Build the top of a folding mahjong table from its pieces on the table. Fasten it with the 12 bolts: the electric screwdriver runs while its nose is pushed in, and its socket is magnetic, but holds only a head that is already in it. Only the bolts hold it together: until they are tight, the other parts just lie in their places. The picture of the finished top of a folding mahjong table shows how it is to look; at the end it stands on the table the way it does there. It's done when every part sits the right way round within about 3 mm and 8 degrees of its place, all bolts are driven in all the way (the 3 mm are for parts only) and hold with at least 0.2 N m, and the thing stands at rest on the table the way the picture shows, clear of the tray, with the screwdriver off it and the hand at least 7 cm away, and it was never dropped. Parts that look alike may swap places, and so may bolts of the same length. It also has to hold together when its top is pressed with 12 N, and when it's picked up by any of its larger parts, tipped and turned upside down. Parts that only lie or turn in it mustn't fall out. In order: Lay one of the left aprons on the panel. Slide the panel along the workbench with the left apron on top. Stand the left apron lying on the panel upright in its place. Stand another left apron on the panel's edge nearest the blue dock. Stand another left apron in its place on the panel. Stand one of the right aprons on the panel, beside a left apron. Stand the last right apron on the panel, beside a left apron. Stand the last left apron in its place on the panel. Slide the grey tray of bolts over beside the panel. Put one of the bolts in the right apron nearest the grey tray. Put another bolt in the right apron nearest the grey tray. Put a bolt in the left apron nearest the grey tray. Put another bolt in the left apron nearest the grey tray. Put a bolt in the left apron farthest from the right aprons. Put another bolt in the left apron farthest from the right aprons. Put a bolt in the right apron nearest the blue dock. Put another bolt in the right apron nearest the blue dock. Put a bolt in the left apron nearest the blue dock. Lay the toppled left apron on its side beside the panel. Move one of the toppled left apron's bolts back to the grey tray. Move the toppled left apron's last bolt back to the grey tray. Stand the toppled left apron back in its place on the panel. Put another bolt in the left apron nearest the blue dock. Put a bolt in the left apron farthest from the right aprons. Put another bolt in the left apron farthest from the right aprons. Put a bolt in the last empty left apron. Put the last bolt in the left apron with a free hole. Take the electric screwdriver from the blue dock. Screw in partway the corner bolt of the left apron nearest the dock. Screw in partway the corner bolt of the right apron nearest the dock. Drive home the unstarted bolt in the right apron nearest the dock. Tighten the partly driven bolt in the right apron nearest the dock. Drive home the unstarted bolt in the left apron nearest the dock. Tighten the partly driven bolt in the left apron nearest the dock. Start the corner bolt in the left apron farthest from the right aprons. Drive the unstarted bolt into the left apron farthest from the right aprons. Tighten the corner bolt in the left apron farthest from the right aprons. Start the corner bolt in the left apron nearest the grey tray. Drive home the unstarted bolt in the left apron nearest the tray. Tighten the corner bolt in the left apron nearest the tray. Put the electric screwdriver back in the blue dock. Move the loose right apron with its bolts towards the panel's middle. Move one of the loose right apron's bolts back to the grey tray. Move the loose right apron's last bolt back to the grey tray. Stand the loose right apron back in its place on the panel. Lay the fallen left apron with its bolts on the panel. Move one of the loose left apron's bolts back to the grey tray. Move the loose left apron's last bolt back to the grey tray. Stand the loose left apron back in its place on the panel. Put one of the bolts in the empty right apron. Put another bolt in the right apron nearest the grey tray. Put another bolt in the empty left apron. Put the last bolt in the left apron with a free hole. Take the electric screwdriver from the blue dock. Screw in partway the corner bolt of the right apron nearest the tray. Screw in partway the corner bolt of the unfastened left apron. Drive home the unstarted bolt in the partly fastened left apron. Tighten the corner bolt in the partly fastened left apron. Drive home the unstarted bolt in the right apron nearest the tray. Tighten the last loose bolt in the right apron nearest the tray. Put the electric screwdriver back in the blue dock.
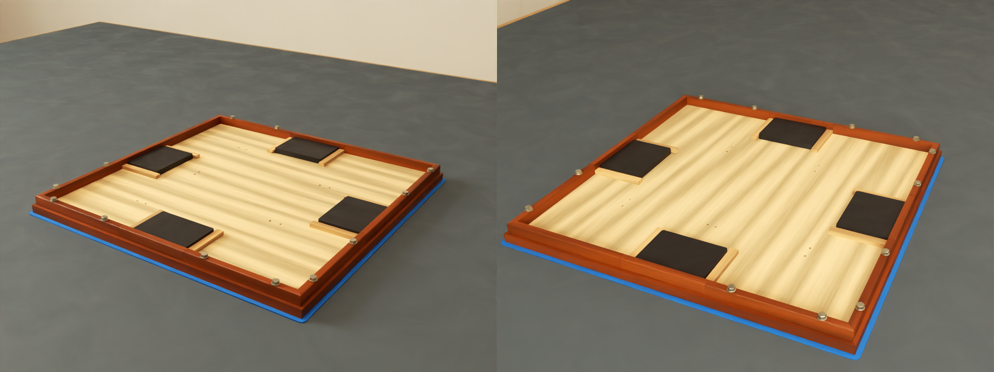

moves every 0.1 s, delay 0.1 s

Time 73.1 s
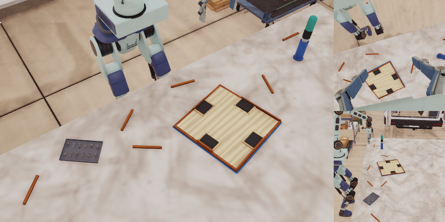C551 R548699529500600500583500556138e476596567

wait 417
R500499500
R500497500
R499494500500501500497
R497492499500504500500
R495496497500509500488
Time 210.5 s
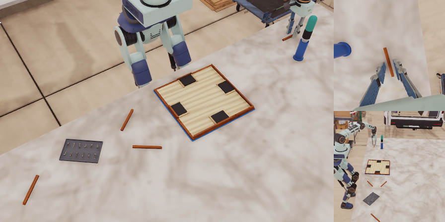C551 R655769592500600500446500584029e574665586

R501505500500501500500
R501505500
R500504500
hold
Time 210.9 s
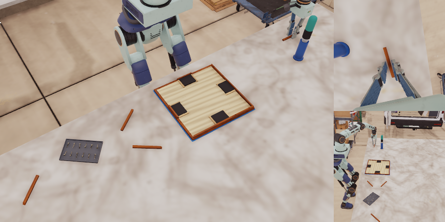C551 R655771592500600500447500585019e574667587

R500501500500500500503
R500501500500500500497
hold
R500501500
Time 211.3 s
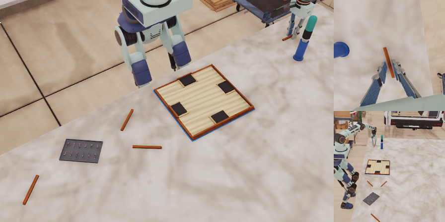C551 R655771593500600500447500585017e574668587

hold
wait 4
R500500500500500500492
R500500500500500500492
R500500500500500500484
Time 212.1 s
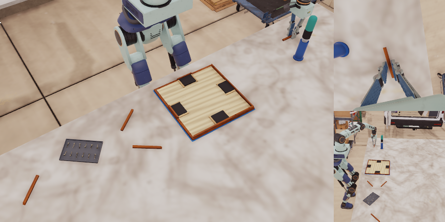C551 R655772592500600500447500585012e574668587

hold
hold
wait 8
R500499500
R500497500
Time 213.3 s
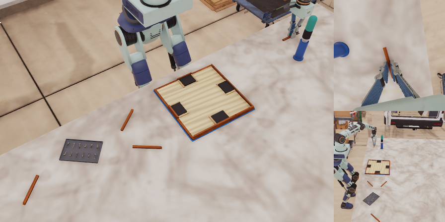C551 R655771592500600500447500585009e574667587

R499492499
R496486498500502500500
R489483496500506500500
R479482492500512500500
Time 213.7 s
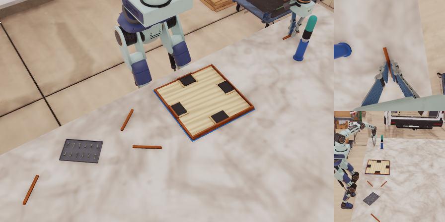C551 R654767592500600500449500586009e573661586

R469483486500517501500
R460486481501522501500
R456491477501524501500
R455493474500523501500e478462494
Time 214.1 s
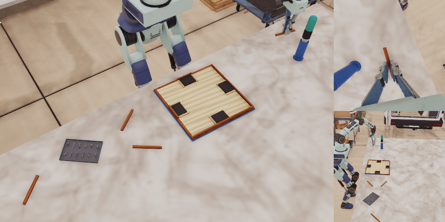C551 R642761586501600500470500595009e567646582

R457495472500522501500
R458497470500522501500
R459498467500520502500
R460498466500519502500
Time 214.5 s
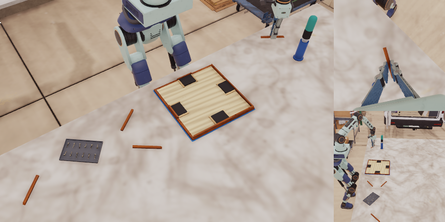C551 R621759572501600500507500600009e555628577

R462498466500519501500
R463498464500518500500
R464499463500517501500
R465499463500517501500
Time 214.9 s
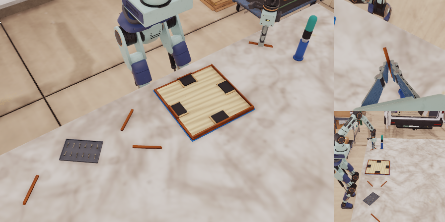C551 R605758557501600500534500594009e548622571

R465500461500517501500
R466500460500515500500
R467500460500515500500
R467501460499515501500
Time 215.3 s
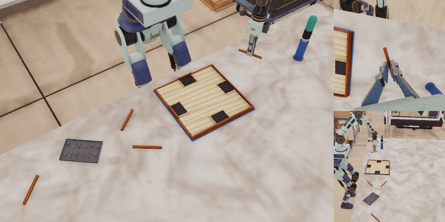C551 R591758540500600501556499583009e541619564

R467502459499514501500
R468502458500514500500
R469502458500514500500
R470504458500513500500
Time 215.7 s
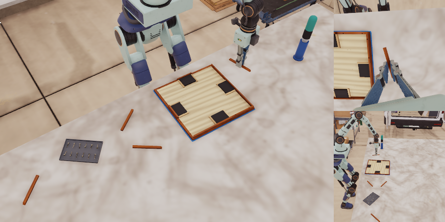C551 R576759522500600500573500568009e535619555

R472506461500512500500
R475508464499511500500
R481510471499509500500
R488513483499505501500
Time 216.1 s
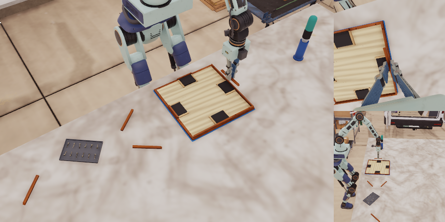C551 R565762505500600500584500555009e532622546

R494513492499502500500
R497511497500501500500
R499508500
R500505500
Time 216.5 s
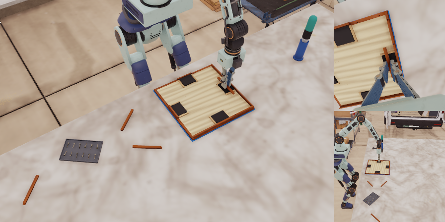C551 R563766502500600500586500552009e533625544

hold
R500500500
hold
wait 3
R500500500500500500515
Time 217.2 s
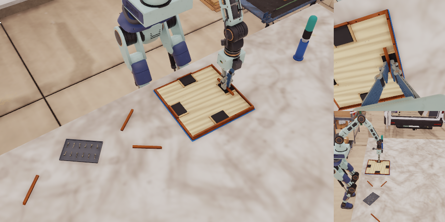C551 R563768502500600500586500552009e533626543

R500500500500500500509
hold
hold
hold
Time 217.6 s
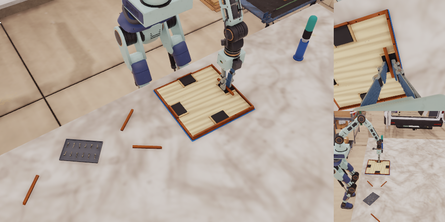C551 R563768502500600500586500552018e533626543

R500498500
R500494500500500500504
R500490500500497500500
R499487501500493500516
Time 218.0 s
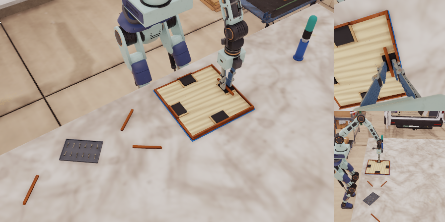C551 R563766502500600500585500552023e533625543

R499489500500484500500
R499494499500476500524
R499499499500468499500
R499501499500464499530
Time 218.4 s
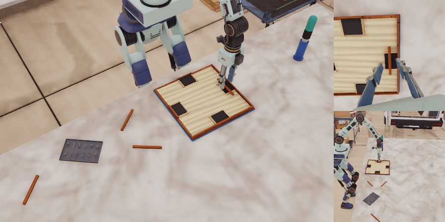C551 R562762502500600500562500578057e528622543

R499503499499462499500
R499504499499462499530
R499503500500462500500
R498503499500462500529
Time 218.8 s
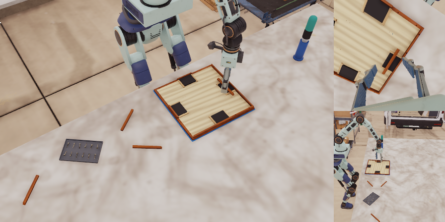C551 R562764501501600500510500600098e523623538

R498504499500462499500
R498505499501465499520
R499507499501472499500
R500508499500478500500
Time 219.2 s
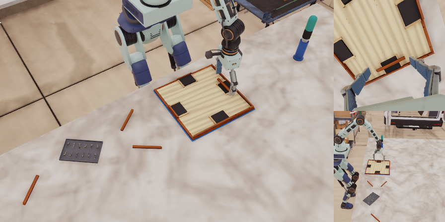C551 R561766501502600502459499591127e518625532

R500508500500488500500
R500506500500495500500
R500503500
R500501501500500500504
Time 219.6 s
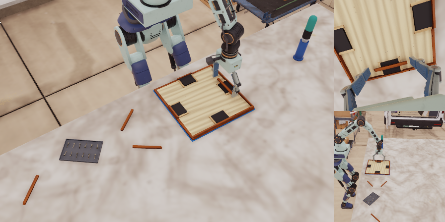C551 R561768501502600502448499585127e518627530

hold
hold
hold
R500500500500500500497
hold
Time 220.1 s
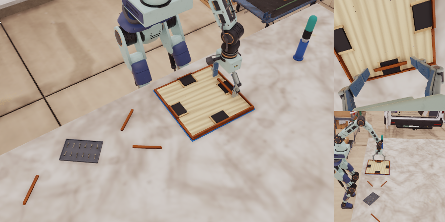C551 R561768501502600502448499586131e518627530

hold
hold
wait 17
R500500500500500500503
R500502500500500500503
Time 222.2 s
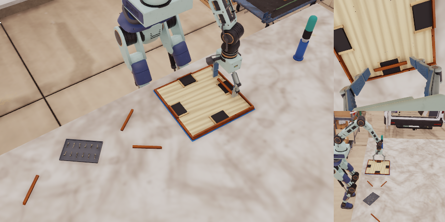C551 R561768501502600502448499586128e518627530

R500504500500500500494
R500506500
R500507500500500500493
R500505500
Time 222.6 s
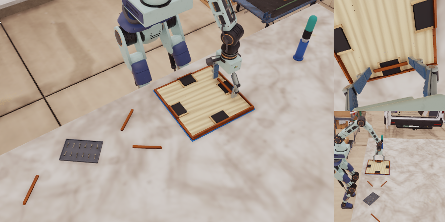C551 R561770501502600502448499586121e518629529

R500503500
R500502500
hold
hold
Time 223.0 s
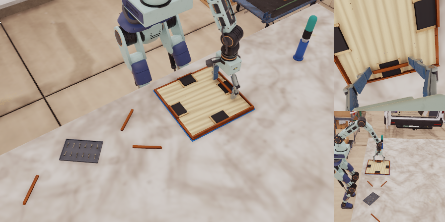C551 R561772501502600502448499586121e519629529

hold
R500500500500500500484
hold
hold
R499500500500500500500
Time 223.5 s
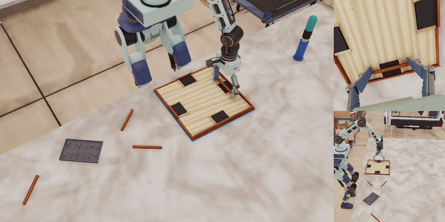C551 R561772501502600502448500586113e519629529

hold
R500501500
R500501500500500500490
hold
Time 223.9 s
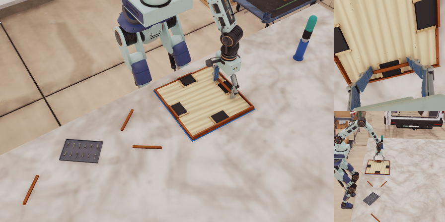C551 R561772501502600502448500586112e519629529

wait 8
R500500500
R500498500
R500495500500500501500
R501490500498500504500
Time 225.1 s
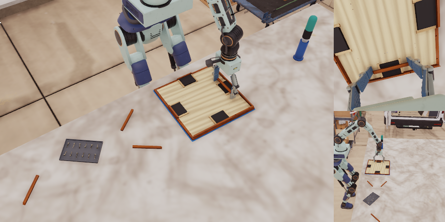C551 R561771501502600501448500586112e519629529

R501486500494500509500
R500484500490500517500
R499485500487500524500
R500489499484500529500
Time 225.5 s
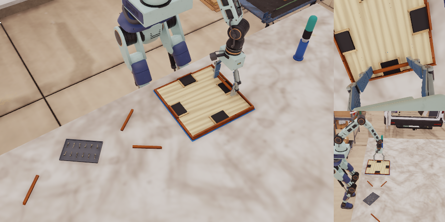C551 R560765501484598492449499586112e533626542

R500493499481500531500e564529543
R500496499480499532500
R500498500480499532500
R500503499481499531500
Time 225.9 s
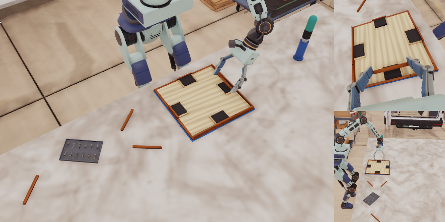C551 R560762501449581471449499586112e552637554

R500507499482499529500
R500511500485499524500
R500513501489499518500
R499512500494500510500
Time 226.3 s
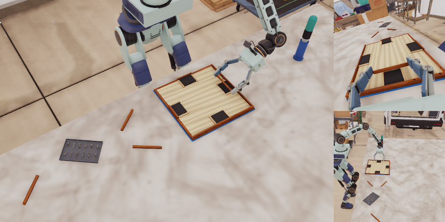C551 R560765500423545455449500586112e569665564

R499510500498500504500
R500506500
R500503501
hold
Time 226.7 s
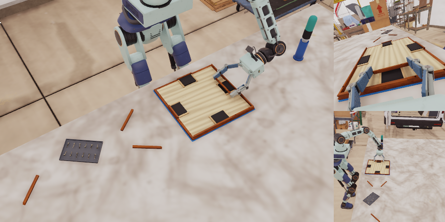C551 R560769501419534452449499586112e571676565

R500501500
hold
R500500500
hold
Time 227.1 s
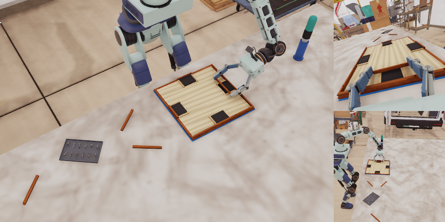C551 R560769501419535452449499586112e571676565

hold
R500500500499500500514
R500500500499500500510
hold
hold
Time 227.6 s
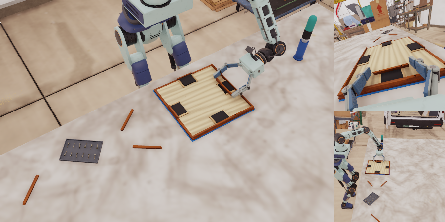C551 R560769501419534452449500586122e571676566

R500499500
R500497500
R500493500501501500500
R502488500501502499500
